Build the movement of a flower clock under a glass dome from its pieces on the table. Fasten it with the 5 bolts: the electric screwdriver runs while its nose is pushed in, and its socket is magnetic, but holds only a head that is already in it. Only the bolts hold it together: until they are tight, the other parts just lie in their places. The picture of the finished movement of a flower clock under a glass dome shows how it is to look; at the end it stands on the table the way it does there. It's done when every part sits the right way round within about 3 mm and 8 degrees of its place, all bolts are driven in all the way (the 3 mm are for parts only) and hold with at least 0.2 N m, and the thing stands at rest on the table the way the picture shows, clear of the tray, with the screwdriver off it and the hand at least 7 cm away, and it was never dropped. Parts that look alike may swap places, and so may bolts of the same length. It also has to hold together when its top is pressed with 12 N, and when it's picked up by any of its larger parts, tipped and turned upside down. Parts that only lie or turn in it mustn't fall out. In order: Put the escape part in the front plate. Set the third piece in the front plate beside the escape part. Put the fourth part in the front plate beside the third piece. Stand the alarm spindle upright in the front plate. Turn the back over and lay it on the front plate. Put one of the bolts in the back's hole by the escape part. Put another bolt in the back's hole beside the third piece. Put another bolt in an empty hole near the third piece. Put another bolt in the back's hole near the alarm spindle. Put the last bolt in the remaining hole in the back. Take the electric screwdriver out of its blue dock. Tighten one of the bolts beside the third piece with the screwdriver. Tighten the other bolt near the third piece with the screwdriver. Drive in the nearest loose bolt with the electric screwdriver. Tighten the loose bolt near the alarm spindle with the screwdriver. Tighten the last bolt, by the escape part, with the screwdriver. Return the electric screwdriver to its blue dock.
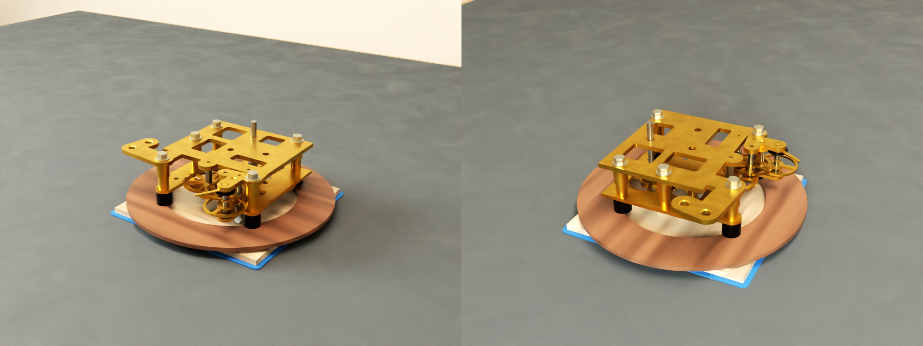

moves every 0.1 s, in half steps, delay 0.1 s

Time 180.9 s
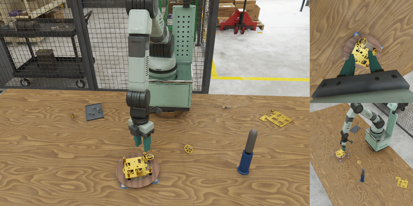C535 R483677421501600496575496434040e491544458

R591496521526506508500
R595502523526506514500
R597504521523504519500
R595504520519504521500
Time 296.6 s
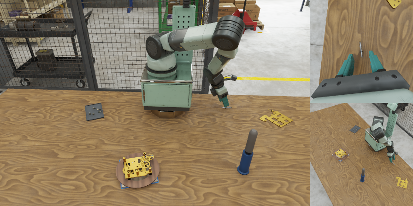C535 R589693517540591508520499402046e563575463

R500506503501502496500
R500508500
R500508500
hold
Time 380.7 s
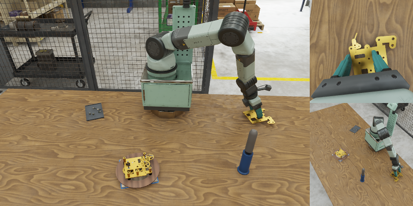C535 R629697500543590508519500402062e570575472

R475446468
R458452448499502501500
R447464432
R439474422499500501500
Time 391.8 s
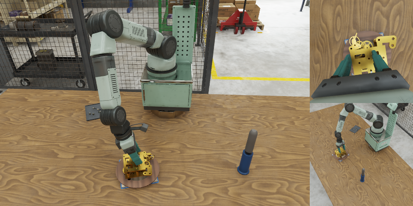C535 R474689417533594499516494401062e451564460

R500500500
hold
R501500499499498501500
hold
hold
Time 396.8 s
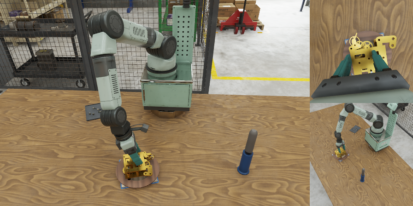C535 R474689417533594500517494402062e452565460

hold
R499500499
R499500499501500501500
hold
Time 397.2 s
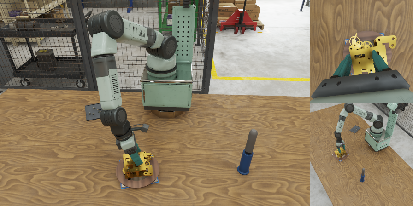C535 R474689417533595501518495402062e452565459

R501500499501500501500
R500500500501500501500
R500500500504500501500
R499500499
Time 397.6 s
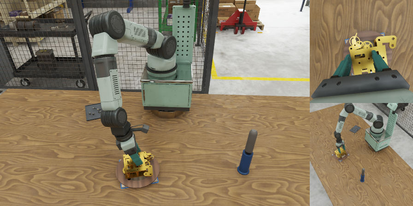C535 R474690417532595503518497402062e453565458

R500500500503500500500
R500500500501502499500
R500502500503502497500
R499502499503502497500
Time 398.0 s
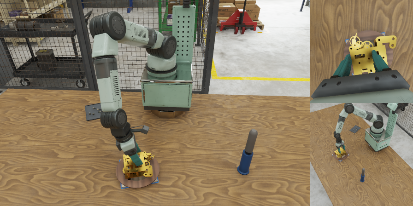C535 R474690417533594505517499401062e453566458

R499502499501500499500
R501502499500498500500
hold
R500502500
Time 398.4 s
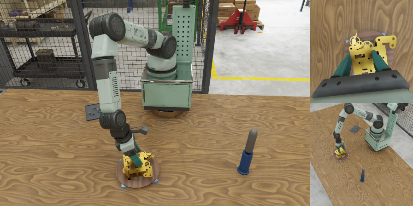C535 R474690417533594506517500401062e453566457

R500500500
hold
hold
hold
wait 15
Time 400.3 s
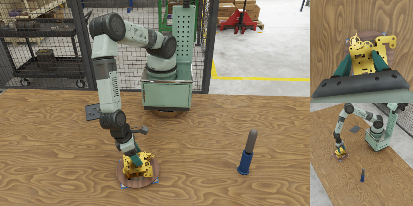C535 R474690417533594506517500402062e453566457

hold
hold
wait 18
R500500500500500500515
R500500500500500500509
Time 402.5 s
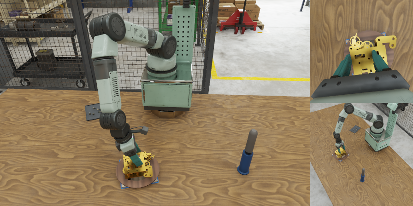C535 R474690417533594506517500402062e453566457

hold
hold
R500498500
R497494500
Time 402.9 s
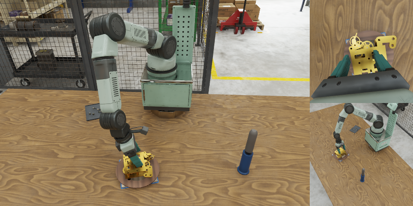C535 R474690417533594506517500402071e453566457

R496488499
R493482499
R493480499
R493480499
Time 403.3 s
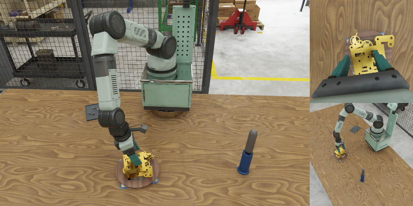C535 R473687416533594506517500402071e453564459

R493480499
R493482499
R496488499
hold
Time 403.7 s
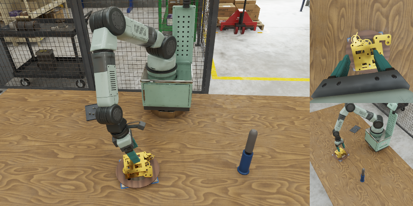C535 R472683416533594506517500402071e453562460

hold
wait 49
R499496501
R497488500
R490482504
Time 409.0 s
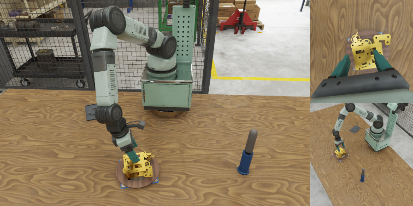C535 R472682416533594506517500402071e454561460

R479480513499500501500
R464480526500498503500
R447482538499496504500
R436486549499496507470
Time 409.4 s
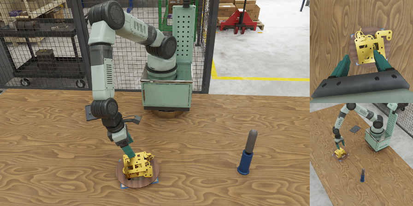C535 R465678421531595506519500402071e452556466

R423490562499496507500
R420492568499494507500e470482551
R419496572497492509500
R422498575497492509500
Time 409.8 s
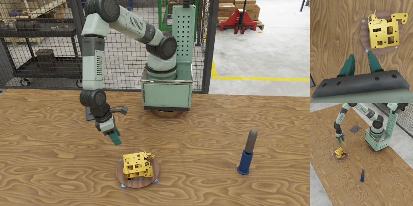C535 R448676435526596505523499403041e446552476

R425500575497494509500
R425500580497496509500
R429500579499494507500
R429500582499494507500
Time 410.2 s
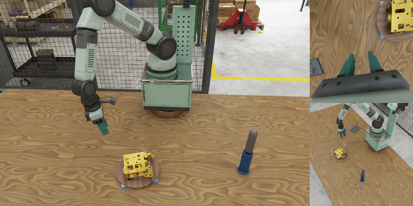C535 R433676451520598504527499404041e441549487

R433500586499494510500
R436502592499494510500
R442502589497494509500e481494560
R443504590497494509500
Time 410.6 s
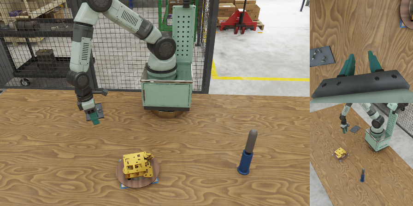C535 R421676467514599504531499405041e439548495

R445504589497494509500
R445504594499494507500
R448504594499494507500
R452506593497494509500
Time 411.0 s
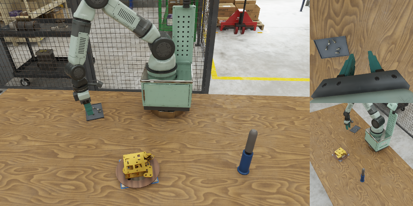C535 R408677488508600502535499407041e434547511

R456510597497494509500
R463512590499494507500
R469514578499496507500
R476516563499496507500
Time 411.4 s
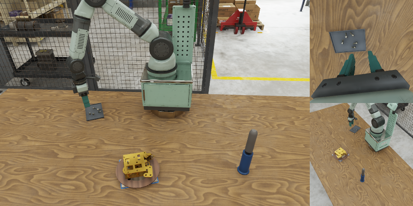C535 R400680507503600500539499408041e432548523

R482520547
R489524531500498503500
R495524514
R497520506
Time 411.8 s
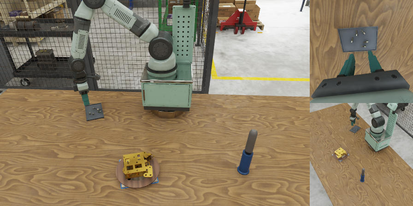C535 R397684514500600500541500409041e429552527

R499514501
R500510500
hold
hold
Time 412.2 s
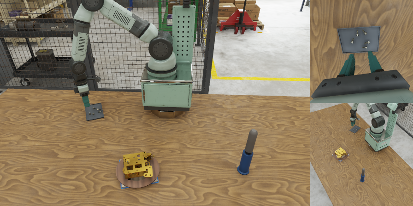C535 R397687515500600500541500409041e428553527

hold
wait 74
R500500500500502497500
R500500503500502494495
R501502504501504490500e493510516
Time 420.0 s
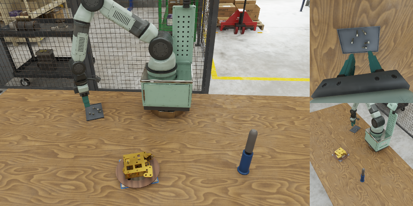C535 R397687515501600500540499408041e428554527

R506504506504506484500
R506504508505508480500
R506504508504508476500
R507506510505512472500
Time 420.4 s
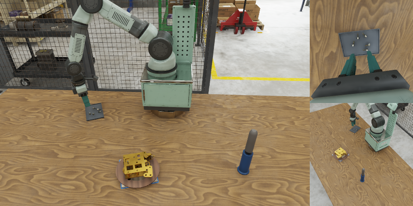C535 R398687516516599502535497406036e425558531

R509508511507512467500
R509506511507512467500
R509506511507514465500
R509504511507514465500e475556512
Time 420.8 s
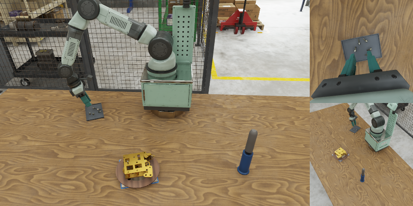C535 R400689519539592504525494403036e420567532

R509504511507514465500
R509504511505514466500
R509504511507514465500
R509504511508514466500
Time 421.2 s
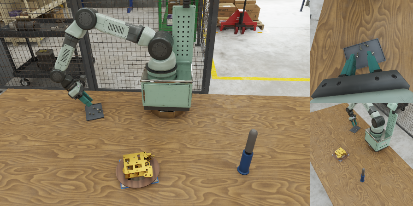C535 R402689521561579503513493401036e415580533

R507504510508512466500
R507504510505512466500
R506504508507512467500
R506504508505512472500
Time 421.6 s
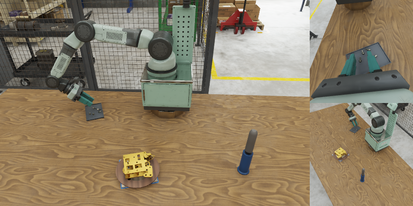C535 R403690523579562500503496400036e412594533

R504504507505510474500
R502504507503508480500
R501504504503506483500
R503504503503504489500
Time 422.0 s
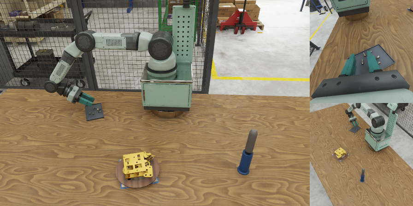C535 R403691524587549496496499400036e411605533

R503506503503502491500
R501508501501502496500
R501510501
R500506500
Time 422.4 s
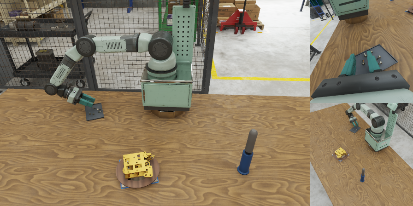C535 R404692524589545495494500400036e411609532

hold
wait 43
R500500500500500500484
R500506500
R500512500
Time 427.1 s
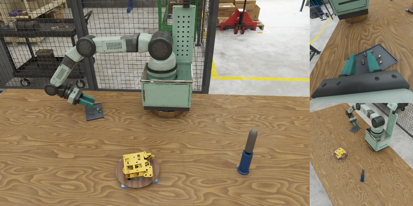C535 R404692524589545495495500400036e411609532

R500516500
R499520501
R499518501
R500514500
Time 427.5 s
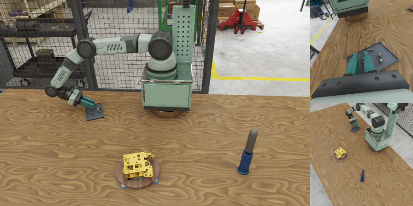C535 R404696525589545495495500400020e411614532

R499510499
R500508500
R500506500
R500504500
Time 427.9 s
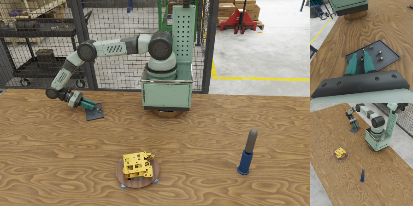C535 R404698524589545495495500400020e411615532

hold
R500502500500500500480
hold
hold
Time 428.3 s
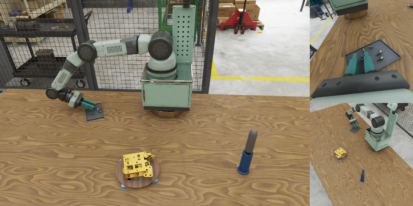C535 R404699524589545495495500400020e411616532

hold
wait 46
R500498500
R500490500
R500478500
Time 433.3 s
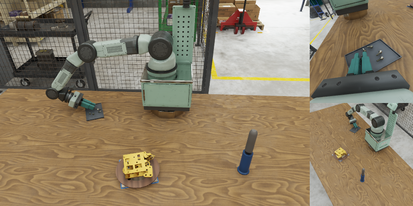C535 R404699524589545495495500400011e411616532

R500464497499500501500
R500454489497498503500
R500454469492496509500
R501460448486492517500e503422494
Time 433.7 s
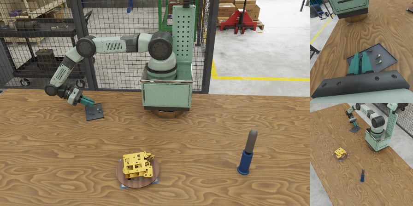C535 R404692524588546495495499400011e411608532

R503470431483488523500
R503478422482486527500
R504486421481486529500
R507488421482484530500
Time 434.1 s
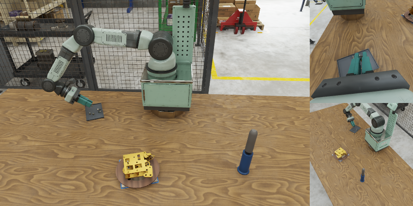C535 R404686511581558496504488401011e412593529

R513490421482484530500
R517490419482482530500
R519492423483482529500e519444477
R521492426486480529500
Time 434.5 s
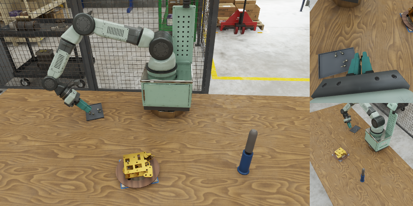C535 R408683492565576497522477405011e416576521

R526490427488480527500
R528490425488478530500
R531492427489478528500
R533492432489478528500e528456463
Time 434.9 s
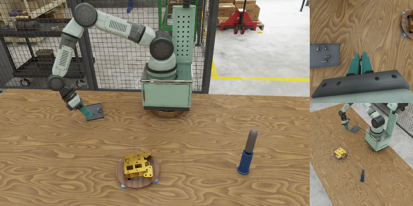C535 R413681476548588498541475412011e421565513

R537492430489478528500
R540492430489478528500
R543492433491476527500
R547492437491476527500
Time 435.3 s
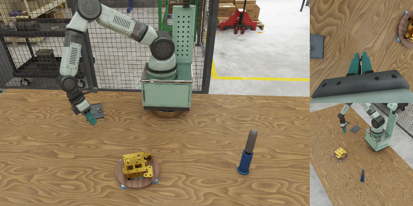C535 R421680462530595498559480422011e428557503

R551492438489476528500
R551492441492478528500
R554490444493476527500
R560490447492474526500
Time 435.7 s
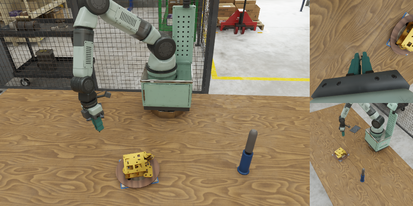C535 R432678449511599495575489435011e441548489

R566492449490470519500
R567492454490468510500
R570492456490464504500
R574492458492462503500
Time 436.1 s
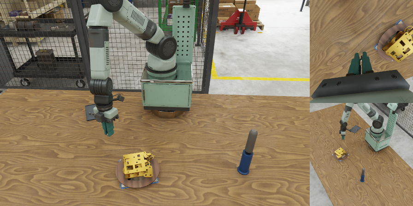C535 R443677440501600490587494450011e452544480

R577496463492464503500
R577496466490464504500
R579496470489464506500
R580498475492464506500
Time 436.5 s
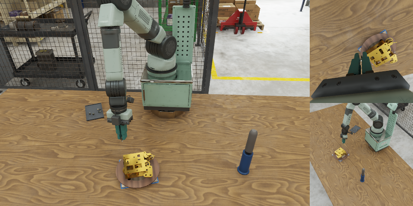C535 R461676431501598483598495479011e465542471

R576502479492468506500
R565510485492472506500
R551524488493478504500
R537534491496484504500
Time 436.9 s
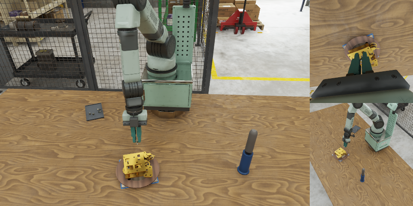C535 R476677428502597477600499502011e479542463

R521536495499490501500
R508532497
R501526499500500500500
R500518500
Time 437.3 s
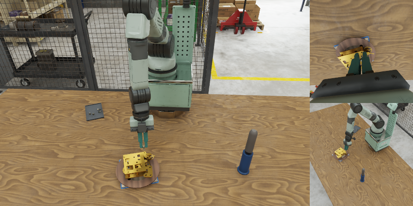C535 R480684426502597476600499508011e484547456

R499510501
R500506500
hold
hold
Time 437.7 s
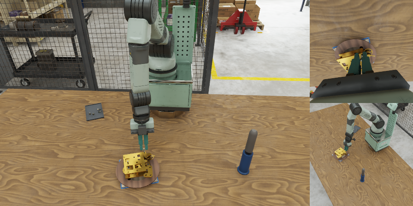C535 R480686426502597476600500507011e485549455

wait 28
R500502500
R501504501e511504494
R501504501
R500504500
